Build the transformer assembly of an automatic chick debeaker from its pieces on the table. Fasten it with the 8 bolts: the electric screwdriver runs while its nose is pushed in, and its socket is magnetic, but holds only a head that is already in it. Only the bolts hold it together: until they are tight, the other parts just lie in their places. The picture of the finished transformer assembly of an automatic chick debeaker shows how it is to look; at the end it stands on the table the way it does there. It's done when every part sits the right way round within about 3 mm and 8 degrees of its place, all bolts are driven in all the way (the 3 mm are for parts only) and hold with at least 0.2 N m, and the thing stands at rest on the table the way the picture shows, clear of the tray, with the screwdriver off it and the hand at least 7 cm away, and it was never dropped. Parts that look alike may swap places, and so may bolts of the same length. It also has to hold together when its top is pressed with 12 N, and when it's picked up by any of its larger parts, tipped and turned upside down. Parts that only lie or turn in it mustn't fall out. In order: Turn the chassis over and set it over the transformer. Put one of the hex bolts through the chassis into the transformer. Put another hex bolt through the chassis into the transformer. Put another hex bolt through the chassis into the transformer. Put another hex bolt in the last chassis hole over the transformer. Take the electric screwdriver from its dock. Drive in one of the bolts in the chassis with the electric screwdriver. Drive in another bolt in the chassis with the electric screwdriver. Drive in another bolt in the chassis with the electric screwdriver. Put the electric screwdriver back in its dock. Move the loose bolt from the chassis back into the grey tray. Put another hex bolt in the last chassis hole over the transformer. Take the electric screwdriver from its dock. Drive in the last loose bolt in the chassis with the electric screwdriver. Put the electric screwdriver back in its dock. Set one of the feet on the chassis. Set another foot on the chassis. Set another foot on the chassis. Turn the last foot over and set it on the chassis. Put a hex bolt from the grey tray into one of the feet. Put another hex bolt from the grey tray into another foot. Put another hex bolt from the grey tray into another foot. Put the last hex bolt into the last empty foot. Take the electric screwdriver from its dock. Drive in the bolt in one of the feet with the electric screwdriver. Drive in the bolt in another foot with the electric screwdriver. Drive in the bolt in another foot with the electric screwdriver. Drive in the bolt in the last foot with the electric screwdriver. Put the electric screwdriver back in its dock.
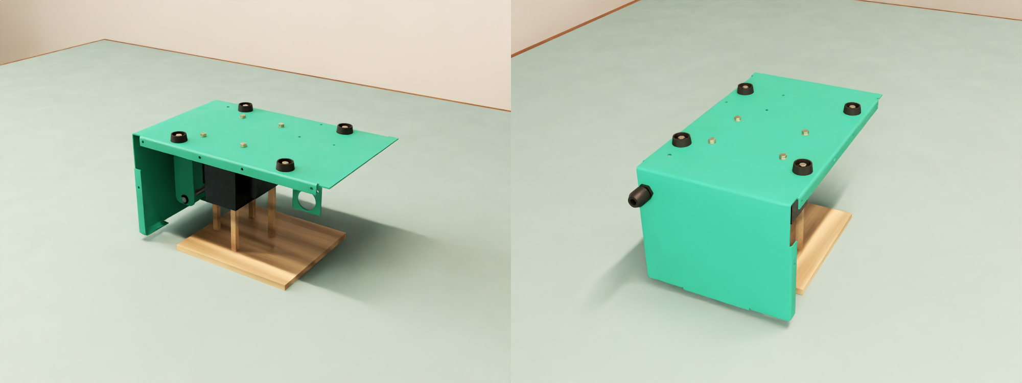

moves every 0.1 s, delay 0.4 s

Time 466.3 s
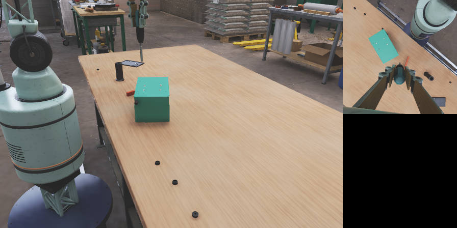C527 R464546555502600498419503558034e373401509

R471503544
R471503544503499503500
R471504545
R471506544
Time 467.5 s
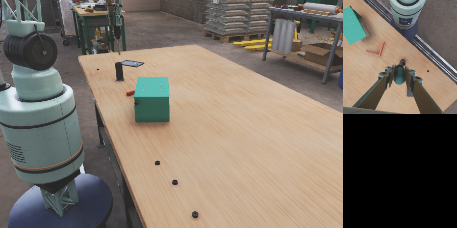C527 R429554608502600498417503555034e379403525

hold
hold
R500499500
hold
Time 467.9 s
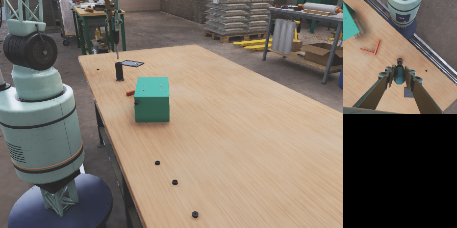C527 R427560612500600500417500555034e381404530

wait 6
R500505500
R500513500
R500523500
R500529500
R500532499
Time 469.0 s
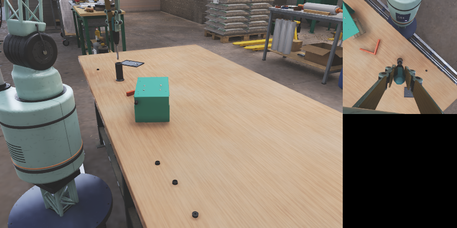C527 R427560612500600500417500555034e381404530

R500531499
R499526499
R499520500
R499515500
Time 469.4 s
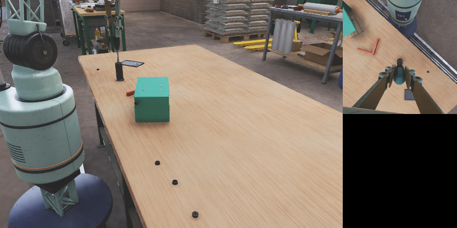C527 R427571612500600500417500555034e386406539

R500512500
R500507500
hold
hold
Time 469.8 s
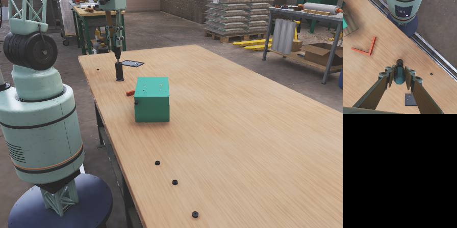C527 R427581612500600500417500555034e389407544

hold
hold
hold
hold
